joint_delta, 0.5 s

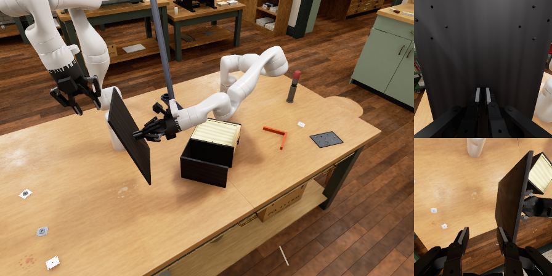R joints -1 3 36 76 -13 105 17, 358 -456 466, 6 19 -98, 28 94 20, 50. L joints 12 65 -66 75 -24 32 95, 387 -319 309, -35 -90 -27, -93 37 -5, 7. Camera 1112 -519 932, -62 42 -66, 54 84 2

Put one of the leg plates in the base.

R429556524614522339734500 L463335546465660717572493
